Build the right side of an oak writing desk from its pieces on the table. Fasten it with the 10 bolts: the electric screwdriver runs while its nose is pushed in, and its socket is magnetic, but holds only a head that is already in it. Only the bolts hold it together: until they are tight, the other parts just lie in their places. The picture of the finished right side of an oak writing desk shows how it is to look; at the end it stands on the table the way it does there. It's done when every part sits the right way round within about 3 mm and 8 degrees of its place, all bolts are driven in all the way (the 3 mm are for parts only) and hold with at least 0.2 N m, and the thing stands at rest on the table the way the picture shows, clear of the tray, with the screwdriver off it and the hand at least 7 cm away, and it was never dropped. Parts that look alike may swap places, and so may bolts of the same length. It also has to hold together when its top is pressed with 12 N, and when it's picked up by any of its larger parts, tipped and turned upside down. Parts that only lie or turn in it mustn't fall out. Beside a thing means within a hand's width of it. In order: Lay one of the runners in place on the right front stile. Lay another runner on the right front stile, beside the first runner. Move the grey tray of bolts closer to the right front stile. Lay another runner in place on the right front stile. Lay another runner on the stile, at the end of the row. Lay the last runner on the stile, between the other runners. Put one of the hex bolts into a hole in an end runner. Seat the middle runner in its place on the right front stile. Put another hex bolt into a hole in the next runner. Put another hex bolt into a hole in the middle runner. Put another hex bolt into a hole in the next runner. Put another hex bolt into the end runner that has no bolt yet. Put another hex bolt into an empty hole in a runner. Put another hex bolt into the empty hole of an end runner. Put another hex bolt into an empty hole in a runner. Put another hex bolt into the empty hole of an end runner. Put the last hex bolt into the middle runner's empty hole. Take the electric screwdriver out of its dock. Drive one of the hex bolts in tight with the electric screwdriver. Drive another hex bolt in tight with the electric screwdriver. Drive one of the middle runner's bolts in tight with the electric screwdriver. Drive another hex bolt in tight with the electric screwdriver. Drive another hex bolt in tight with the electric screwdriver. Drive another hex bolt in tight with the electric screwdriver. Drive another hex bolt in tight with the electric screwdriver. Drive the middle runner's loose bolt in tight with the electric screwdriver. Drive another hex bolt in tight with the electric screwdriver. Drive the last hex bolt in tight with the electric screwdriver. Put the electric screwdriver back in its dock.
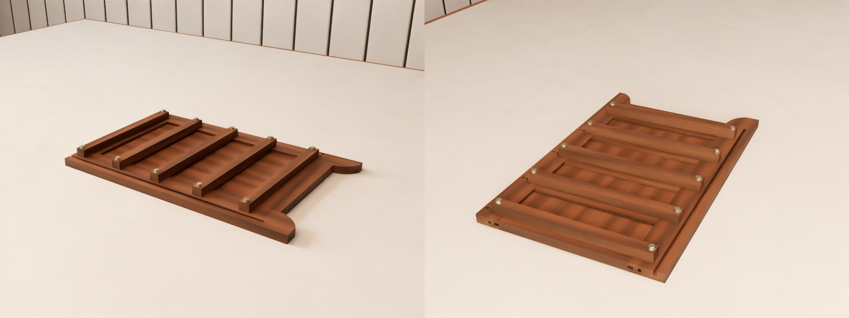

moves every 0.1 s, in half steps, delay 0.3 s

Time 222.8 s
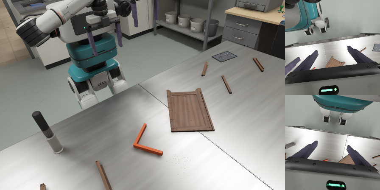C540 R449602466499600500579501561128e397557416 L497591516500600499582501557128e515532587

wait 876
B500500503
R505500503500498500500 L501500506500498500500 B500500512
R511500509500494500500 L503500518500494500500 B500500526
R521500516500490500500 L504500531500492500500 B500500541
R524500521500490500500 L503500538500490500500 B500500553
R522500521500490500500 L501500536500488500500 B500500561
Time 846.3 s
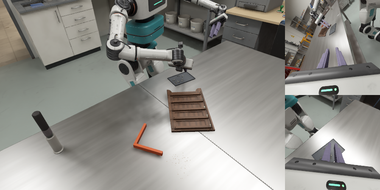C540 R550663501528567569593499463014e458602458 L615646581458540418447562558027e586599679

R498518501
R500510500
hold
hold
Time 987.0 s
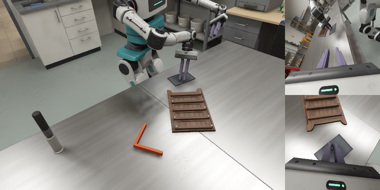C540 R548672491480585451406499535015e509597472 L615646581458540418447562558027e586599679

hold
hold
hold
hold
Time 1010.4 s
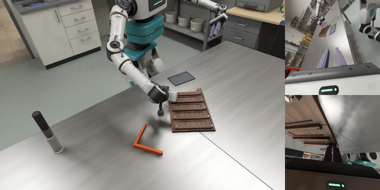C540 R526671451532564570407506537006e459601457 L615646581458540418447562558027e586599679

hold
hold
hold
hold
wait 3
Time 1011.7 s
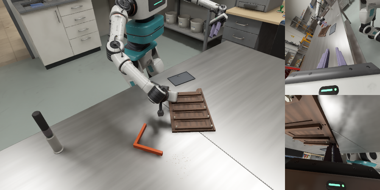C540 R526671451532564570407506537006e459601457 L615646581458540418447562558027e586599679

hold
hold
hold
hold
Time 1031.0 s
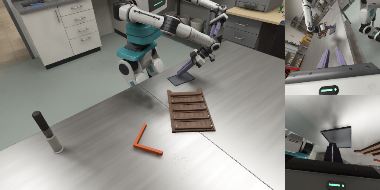C540 R544667503431572500502502400006e526584486 L615646581458540418447562558027e586599679

R482466432499504463500
R481478428498504466500
R482486425498502466500
R483490424498500466500
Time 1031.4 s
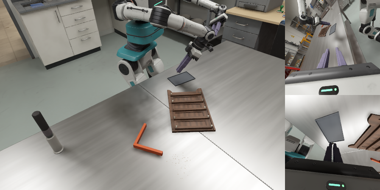C540 R541657491452588500501501400006e508568468 L615646581458540418447562558027e586599679

R483492424497500464500
R482496425497502464500
R480498424499502463500e377502477
R479498422499502463500
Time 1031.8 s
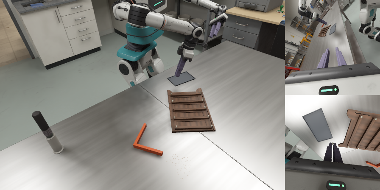C540 R537655477475597499500500400006e490564459 L615646581458540418447563558027e586599679

R480498424497502464500
R480502424497502464500
R482502422497502464500
R480506424499502463500
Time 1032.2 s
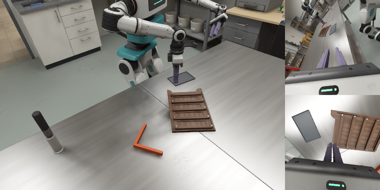C540 R531654458507600498498498400006e456566453 L615646581458540418447562558027e586598679

R482508422499502463500
R482510425497502464500
R483514430497502467500
R484520438496502470500
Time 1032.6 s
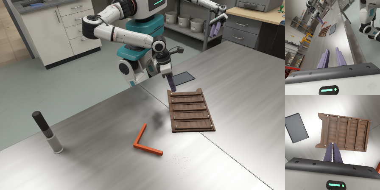C540 R527655441534594497496498400006e434572458 L615646581458540418447562558027e586598679

R488524449497500474500
R491526466498500481500
R495530481499502488500
R498528491499500493500
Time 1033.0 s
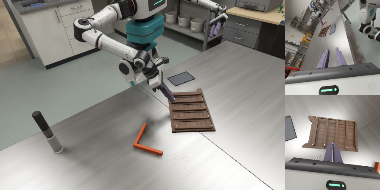C540 R524659428553585495495497400006e427575462 L615646581458540418447562558027e586598679

R499520498
R499510498
R500504500
hold
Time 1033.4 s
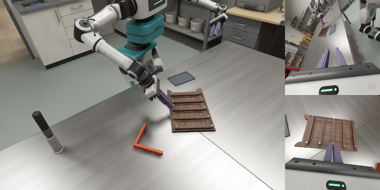C540 R522665424560580495495497400006e427576462 L615646581458540418447562558027e586598679

hold
hold
hold
hold
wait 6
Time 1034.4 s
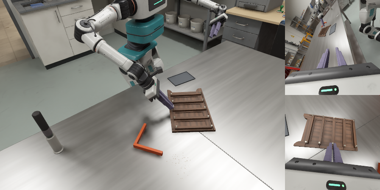C540 R522666424560580495495497400006e427576462 L615646581458540418447562558027e586598679

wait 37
R500502500
R501508502
R501510502
hold
hold
R502502499
R502504499
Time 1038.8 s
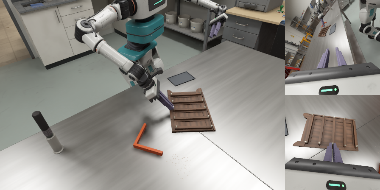C540 R523667425560580495495497400006e428576461 L615646581458540418447562558027e586598679

hold
R498502501
R498504501
R498504501
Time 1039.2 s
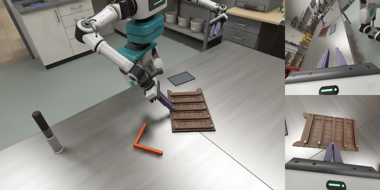C540 R523668424560580495495497400006e428576461 L615646581458540418447562558027e586598679

R499502498
R499502498
R502502499
R502502499
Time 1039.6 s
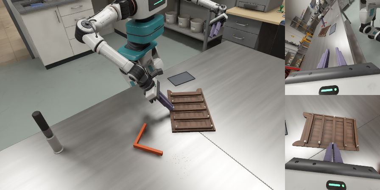C540 R523668425560580495495497400006e428576461 L615646581458540418447562558027e586598679

R500504500
hold
hold
hold
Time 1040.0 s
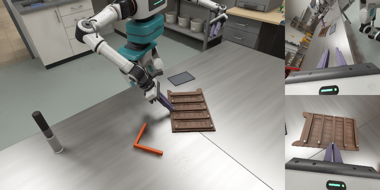C540 R523669424560580495495497400006e429576461 L615646581458540418447562558027e586598679

hold
hold
Re489518506
Le500502503
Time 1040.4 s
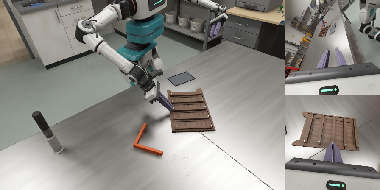C540 R523669424560580495495497400006e429577461 L615646581458540418447562558027e586598679

Re495508504
hold
hold
hold
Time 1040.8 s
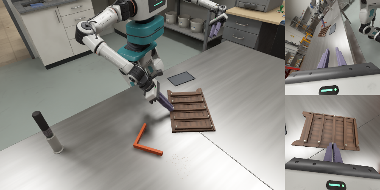C540 R523669424560580495495497400006e428578461 L615646581459540418448563558027e586599679

hold
hold
hold
hold
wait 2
